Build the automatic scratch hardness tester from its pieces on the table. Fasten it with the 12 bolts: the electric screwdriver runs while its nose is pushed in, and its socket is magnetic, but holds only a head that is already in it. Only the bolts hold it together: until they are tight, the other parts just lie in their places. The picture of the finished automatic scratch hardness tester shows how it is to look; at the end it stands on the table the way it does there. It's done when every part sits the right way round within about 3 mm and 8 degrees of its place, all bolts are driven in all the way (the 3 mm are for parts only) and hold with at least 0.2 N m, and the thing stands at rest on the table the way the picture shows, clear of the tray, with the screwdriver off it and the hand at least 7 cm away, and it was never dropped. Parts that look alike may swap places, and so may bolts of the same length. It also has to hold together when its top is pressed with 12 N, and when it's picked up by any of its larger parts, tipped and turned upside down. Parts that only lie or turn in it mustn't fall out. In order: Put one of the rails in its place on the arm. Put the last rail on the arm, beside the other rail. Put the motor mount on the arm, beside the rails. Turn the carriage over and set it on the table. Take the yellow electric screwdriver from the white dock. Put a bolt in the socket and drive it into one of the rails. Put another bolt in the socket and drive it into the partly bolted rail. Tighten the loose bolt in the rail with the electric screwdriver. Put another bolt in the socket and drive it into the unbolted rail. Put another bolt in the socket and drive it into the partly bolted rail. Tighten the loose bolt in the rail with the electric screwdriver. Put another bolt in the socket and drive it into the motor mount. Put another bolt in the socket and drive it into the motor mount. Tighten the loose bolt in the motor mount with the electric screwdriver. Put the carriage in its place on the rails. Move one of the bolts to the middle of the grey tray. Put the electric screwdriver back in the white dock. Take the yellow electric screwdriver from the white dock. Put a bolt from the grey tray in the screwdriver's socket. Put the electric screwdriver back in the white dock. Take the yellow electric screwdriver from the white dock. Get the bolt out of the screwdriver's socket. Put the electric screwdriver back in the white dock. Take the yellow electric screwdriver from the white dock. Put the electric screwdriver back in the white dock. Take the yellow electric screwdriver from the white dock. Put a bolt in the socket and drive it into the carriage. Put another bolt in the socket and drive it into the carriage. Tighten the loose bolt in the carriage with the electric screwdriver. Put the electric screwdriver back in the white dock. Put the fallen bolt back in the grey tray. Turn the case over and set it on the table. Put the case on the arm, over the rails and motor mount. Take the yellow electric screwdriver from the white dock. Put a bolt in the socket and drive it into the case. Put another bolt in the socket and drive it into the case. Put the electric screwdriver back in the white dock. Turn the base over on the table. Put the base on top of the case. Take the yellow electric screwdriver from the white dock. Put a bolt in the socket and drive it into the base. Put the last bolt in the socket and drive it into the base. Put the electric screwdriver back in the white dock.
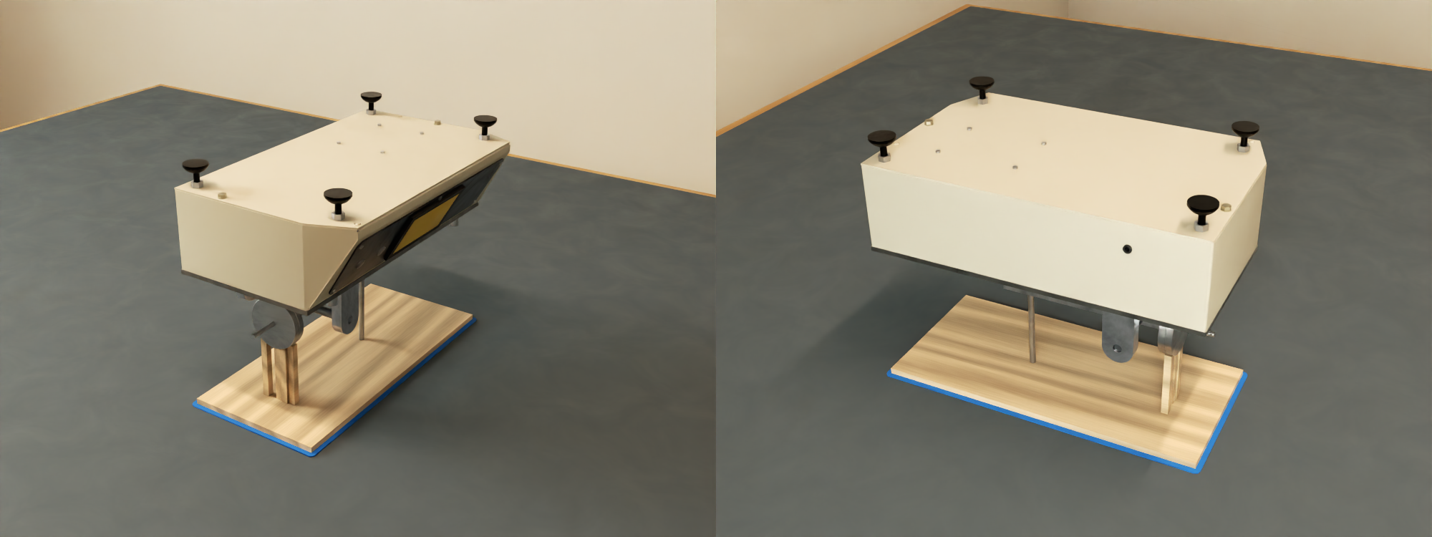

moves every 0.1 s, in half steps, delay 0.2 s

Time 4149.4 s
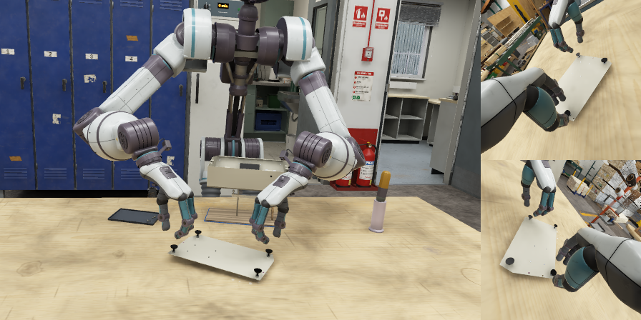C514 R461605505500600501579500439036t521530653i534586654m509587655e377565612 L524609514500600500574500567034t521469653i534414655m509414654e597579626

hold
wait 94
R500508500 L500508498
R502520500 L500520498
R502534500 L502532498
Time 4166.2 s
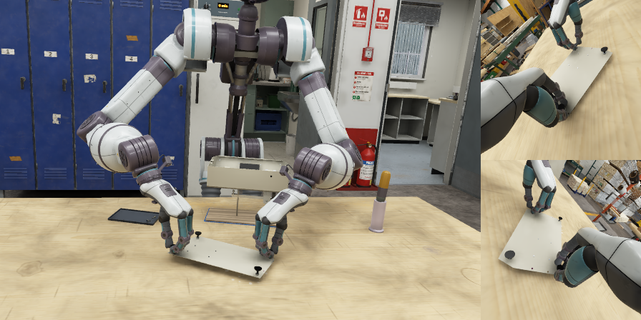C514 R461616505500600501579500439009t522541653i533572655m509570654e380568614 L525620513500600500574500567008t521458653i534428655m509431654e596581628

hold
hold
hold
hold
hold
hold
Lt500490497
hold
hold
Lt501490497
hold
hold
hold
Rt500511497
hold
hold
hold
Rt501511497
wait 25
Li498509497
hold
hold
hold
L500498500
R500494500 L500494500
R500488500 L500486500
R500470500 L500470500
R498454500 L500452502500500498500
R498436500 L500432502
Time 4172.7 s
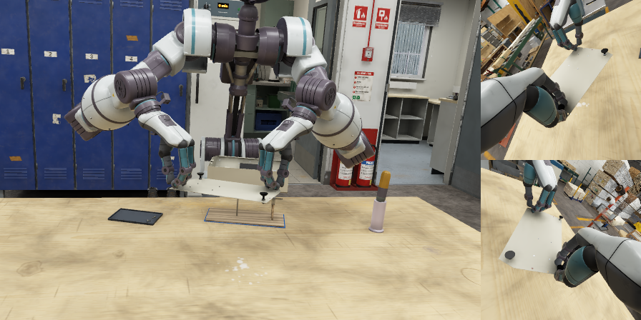C514 R461570505504600500579497439009t521541653i533572654m509570654e374555604 L524571513504600500574496567008t521458653i534429655m509431654e599567611

R500490500
hold
hold
hold
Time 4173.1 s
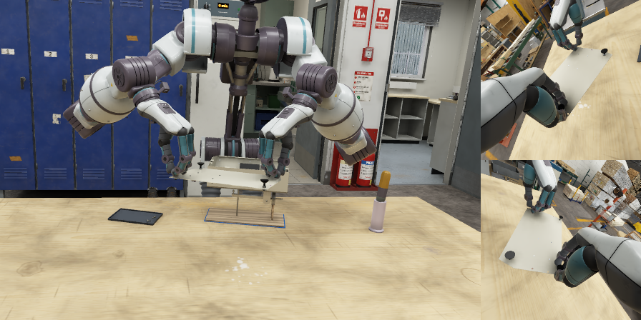C514 R461565505505600500579496439009t521541653i533572654m509570654e373553602 L524565513505600501574496567008t521458653i534429655m509431654e599564608

hold
hold
hold
hold
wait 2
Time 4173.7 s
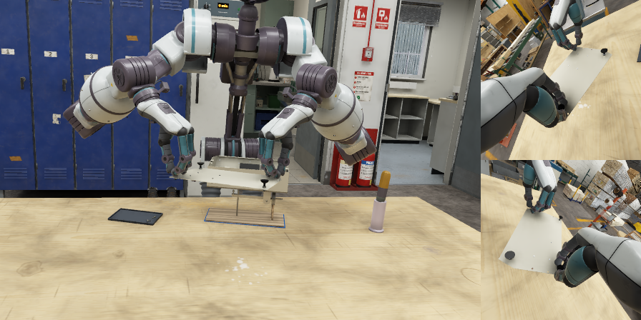C514 R461565505505600500579496439009t521541653i533572654m509570654e373553602 L524565513505600501574496567008t521458653i534429655m509431654e599564608

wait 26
Lm500501500
hold
hold
Lm500502499
hold
hold
hold
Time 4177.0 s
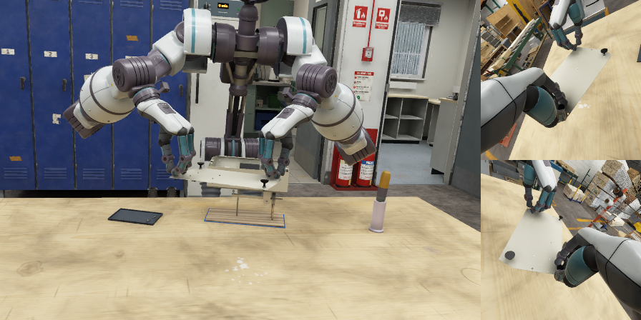C514 R461565505505600500579496439009t521541653i533572654m509570654e373553602 L524565513505600501574496567008t521458653i534429655m509431655e599564608

hold
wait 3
Rm500496499
hold
hold
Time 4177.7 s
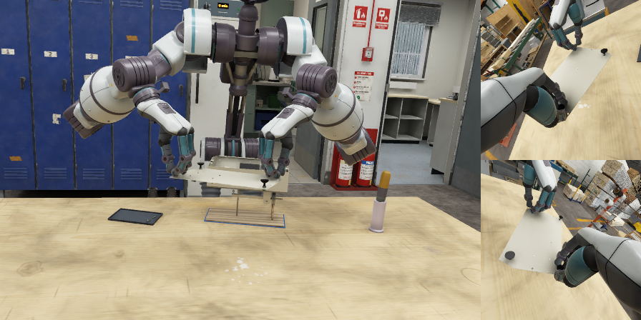C514 R461565505505600500579496439009t521541653i533572654m509570654e373553602 L524565513505600501574496567008t521458653i534429655m509431654e599564608

Rm500496498
hold
hold
hold
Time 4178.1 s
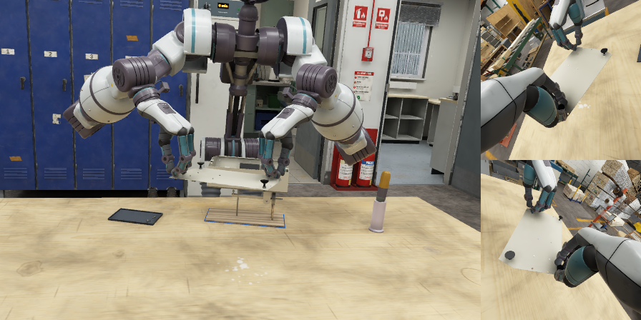C514 R461565505505600500579496439009t521541653i533572654m509570655e373553602 L524565513505600501574496567008t521458653i534429655m509431654e599564608

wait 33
Lt503489497
hold
hold
hold
Lt502489497
Rt502512496
hold
Rt502512497
hold
hold
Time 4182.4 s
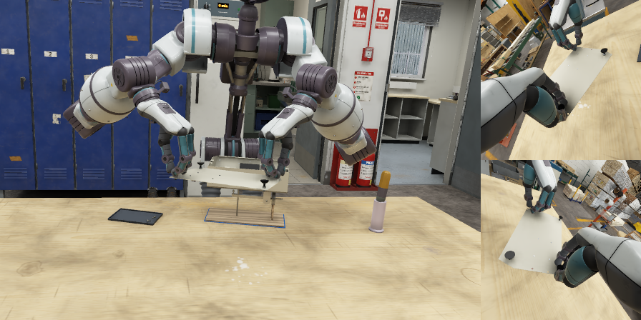C514 R461565505505600500579496439009t521541653i533572654m509570654e373553602 L524565513505600501574496567008t521458653i534429655m509431654e599564608

hold
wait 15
Lm500501500
hold
hold
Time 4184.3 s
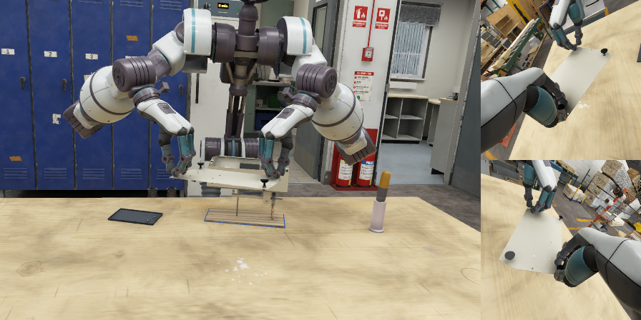C514 R461565505505600500579496439009t522541653i533572654m509570654e373553602 L524565513505600501574496567008t521458653i534429655m509431654e599564608

hold
Lm500502499
hold
hold
hold
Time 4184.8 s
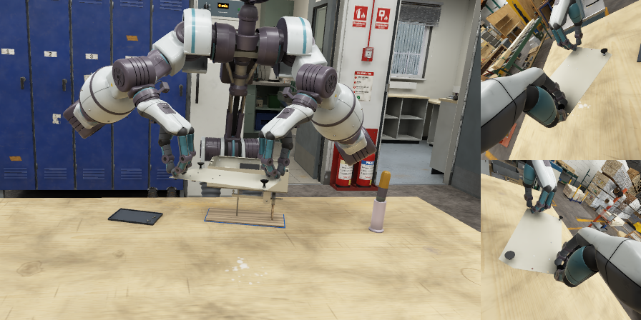C514 R461565505505600500579496439009t522541653i533572654m509570654e373553602 L524565513505600501574496567008t521458653i534429655m509431655e599564608

hold
hold
hold
hold
hold
hold
hold
hold
Ri499496498
hold
hold
hold
hold
hold
hold
Ri500496499
hold
hold
Ri499496499
hold
hold
hold
hold
hold
hold
hold
hold
hold
hold
hold
hold
hold
hold
hold
hold
hold
hold
Lt503489497
hold
hold
hold
hold
hold
hold
hold
hold
hold
hold
hold
hold
hold
Li499507497
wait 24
Li498507498
hold
hold
hold
hold
hold
Lm499502499
hold
hold
hold
hold
hold
hold
hold
hold
hold
hold
Lt502489497
hold
hold
hold
hold
R507498497 L504498501
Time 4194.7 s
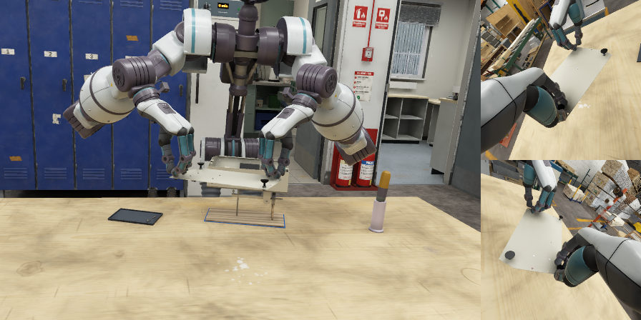C514 R461565505505600500579496439009t522542653i534572654m509570655e373553602 L524565513505600501574496567008t521458653i534429655m508431654e599564608

R517498493502498500500 L514498498500498500500
R535498486502496500500 L531498495502496500500
R555498477502492502500 L550498491502492500500
R571496468502490502500t502512496 L568498485502490502500
R580496463502490500500 L576498485502490502500
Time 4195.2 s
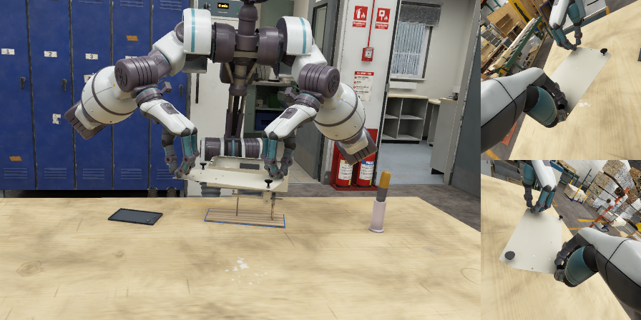C514 R464565503505600502580497440009t522542653i534572654m509570655e376553599 L527565513505600501573495568007t521458653i534429655m508431654e601564609

R582496462502490500500 L578500485502488502500
R582496462502490500500 L578498485502488500500
R582496462502488502500m500495498 L578496485502490500500
R584498462502488502500 L576494485502490500500
